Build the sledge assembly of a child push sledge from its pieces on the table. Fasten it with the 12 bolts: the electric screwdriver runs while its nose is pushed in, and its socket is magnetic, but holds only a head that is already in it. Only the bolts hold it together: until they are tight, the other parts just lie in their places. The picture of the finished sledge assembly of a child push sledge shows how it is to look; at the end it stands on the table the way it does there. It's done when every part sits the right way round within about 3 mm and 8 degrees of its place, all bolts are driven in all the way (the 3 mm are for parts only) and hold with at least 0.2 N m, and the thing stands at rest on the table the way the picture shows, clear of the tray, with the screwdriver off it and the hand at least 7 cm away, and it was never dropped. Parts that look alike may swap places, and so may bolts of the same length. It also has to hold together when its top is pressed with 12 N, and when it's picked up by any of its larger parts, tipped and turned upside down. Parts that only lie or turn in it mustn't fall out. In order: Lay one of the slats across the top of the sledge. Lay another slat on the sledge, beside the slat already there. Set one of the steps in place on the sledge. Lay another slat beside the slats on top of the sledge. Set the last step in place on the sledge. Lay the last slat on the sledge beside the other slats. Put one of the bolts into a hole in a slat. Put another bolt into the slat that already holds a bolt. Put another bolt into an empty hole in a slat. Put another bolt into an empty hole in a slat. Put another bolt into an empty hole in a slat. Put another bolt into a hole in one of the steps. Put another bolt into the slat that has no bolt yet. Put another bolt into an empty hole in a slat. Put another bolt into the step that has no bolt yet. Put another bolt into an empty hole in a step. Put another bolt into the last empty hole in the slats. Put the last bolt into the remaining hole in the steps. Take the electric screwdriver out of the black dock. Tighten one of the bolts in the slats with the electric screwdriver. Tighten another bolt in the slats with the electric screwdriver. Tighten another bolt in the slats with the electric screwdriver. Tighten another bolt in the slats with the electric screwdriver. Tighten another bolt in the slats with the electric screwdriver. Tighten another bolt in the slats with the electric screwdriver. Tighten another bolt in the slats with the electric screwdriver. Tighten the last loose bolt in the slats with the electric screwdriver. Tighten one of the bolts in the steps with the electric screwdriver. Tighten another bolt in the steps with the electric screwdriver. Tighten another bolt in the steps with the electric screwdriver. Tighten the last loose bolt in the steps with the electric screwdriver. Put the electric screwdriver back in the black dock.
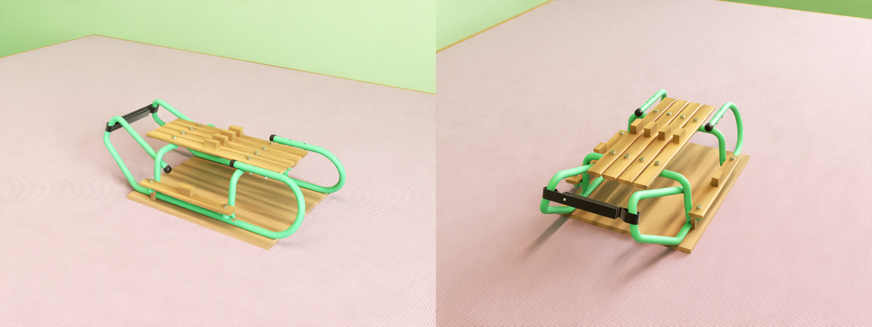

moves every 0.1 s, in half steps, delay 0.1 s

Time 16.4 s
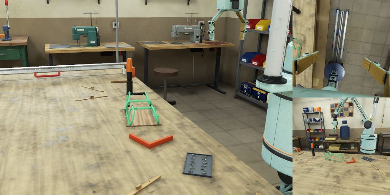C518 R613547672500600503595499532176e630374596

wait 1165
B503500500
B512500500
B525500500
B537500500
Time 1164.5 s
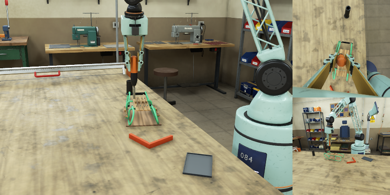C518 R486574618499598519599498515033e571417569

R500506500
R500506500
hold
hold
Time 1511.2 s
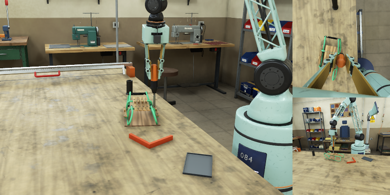C518 R511584620499599515599499515033e582414571

R503500503
R500500503
hold
R497500500
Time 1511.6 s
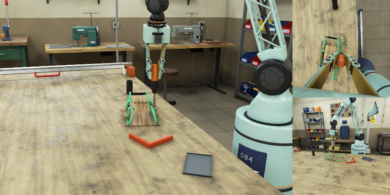C518 R512584620498599514599500515033e583414572

hold
hold
hold
hold
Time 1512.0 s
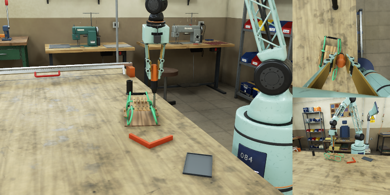C518 R511584620499599515599499515033e582414572

hold
hold
hold
hold
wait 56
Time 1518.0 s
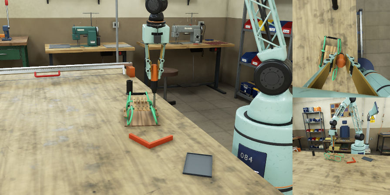C518 R511584620499599515599499515033e582414572

hold
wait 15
R500502500
R500504500
R500506500
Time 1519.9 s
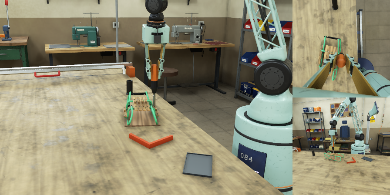C518 R511584620499599515599499515033e582414572

R500508500
hold
R501506501
R500506503
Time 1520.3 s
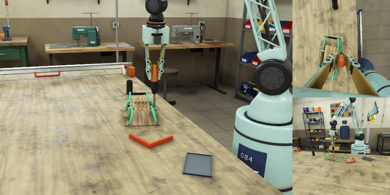C518 R511585620499599515599498515033e581414572

hold
R500506500
hold
hold
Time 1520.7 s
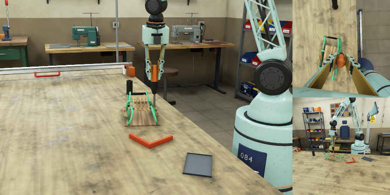C518 R511585620499599515599498515033e581415572

hold
hold
hold
hold
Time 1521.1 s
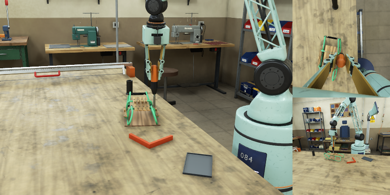C518 R511585620499599515599499515033e581414572

hold
hold
R500506500
hold
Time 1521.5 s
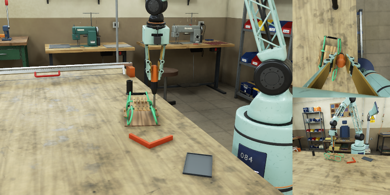C518 R511585620499599515599499515033e581415572

hold
hold
hold
hold
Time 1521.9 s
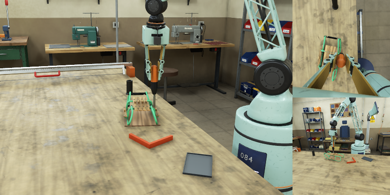C518 R511585620499599515599499515033e581415572

R500506503
hold
hold
R500504500501500501500
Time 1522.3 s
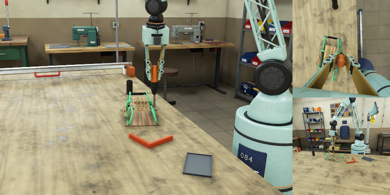C518 R511586620499599514599498515032e581415572

hold
hold
hold
hold
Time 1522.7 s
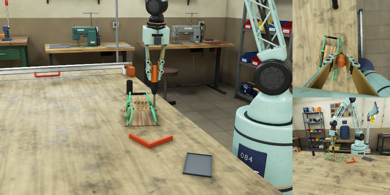C518 R511586620499599515599499515033e581415572

R501506501
hold
hold
hold
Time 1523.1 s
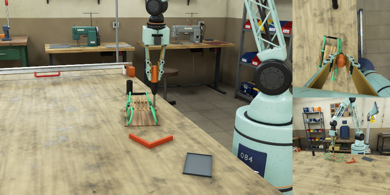C518 R511586620499599515599499515033e581415572

hold
hold
hold
hold
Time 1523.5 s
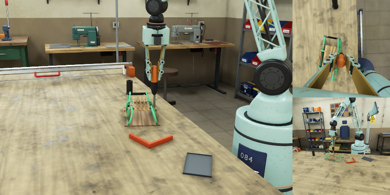C518 R511586620499599515599499515033e581415572

hold
hold
hold
hold
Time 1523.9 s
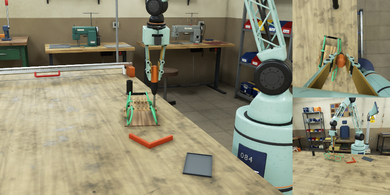C518 R511586620499599515599499516033e581415572

hold
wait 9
R500500500
R500498500
R500498500
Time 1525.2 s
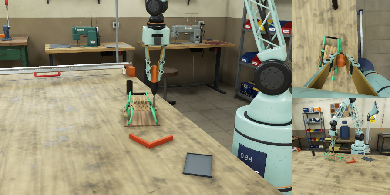C518 R511585620499599515599499515033e581414572

hold
R499500501
hold
hold
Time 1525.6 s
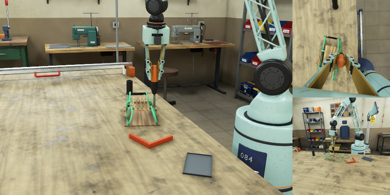C518 R511585620499599515599499515033e581415572

hold
hold
hold
hold
hold
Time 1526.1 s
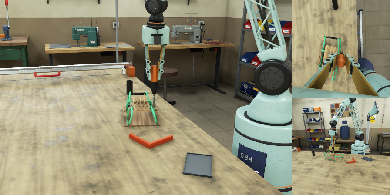C518 R511585620499599515599499515033e581415572

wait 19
R500500503
R499502510497500500500
R497502519494500500500
R496504523493500499500
R497504524493500499500
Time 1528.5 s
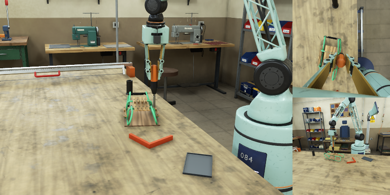C518 R511585622500600509599499516033e579416577

R499504526493500502500
R500506527493502502500
R500506527492502500500
R497506527490500499500
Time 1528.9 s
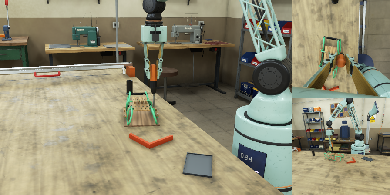C518 R510586627501600497599500515033e576419585

R497506524492500500500
R497506524493500499500
R497506524493500499500
R498508523490500499500
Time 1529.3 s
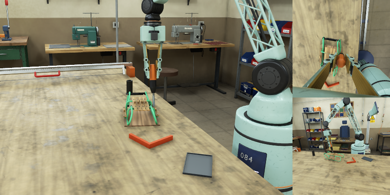C518 R509587633502599486599500516033e572424594

R498508523489500501500
R500510521490500499500
R498508520492500500500
R499508516493502499500
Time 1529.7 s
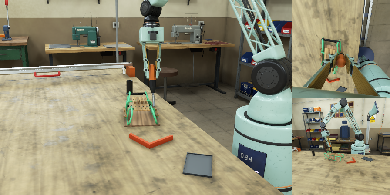C518 R509589638503596474599501516033e568429604

R499506510494502500500
R500504506497500500500
R501500501499500501500
R500496497
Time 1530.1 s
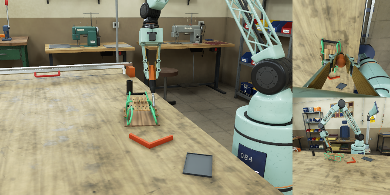C518 R509590640504595468599501515033e567431608

R500494497
R500486497
R501474493
R503468481500500500500
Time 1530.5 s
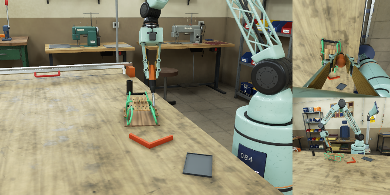C518 R509588639504595469599501515033e569430606

R508478459503500500500
R511492440504500501500
R512496433504500501500
R513494434503500500500
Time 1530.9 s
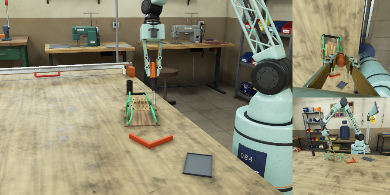C518 R511585629502596473599502515033e573424596

R512494436503500500500
R511496443
R509496451500500500500
R508498464
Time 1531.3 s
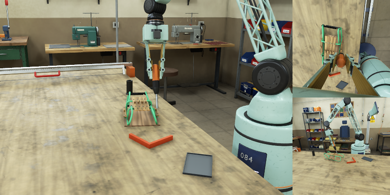C518 R513584616502597476599502515033e577419586

R506498476499498499500
R502498489
R500496494
hold
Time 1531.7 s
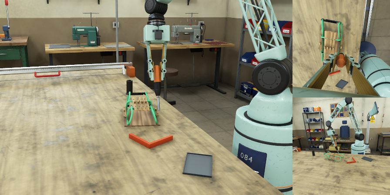C518 R514584611503597476599501516033e577419585

hold
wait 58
R499498499
R495502493
R492504491
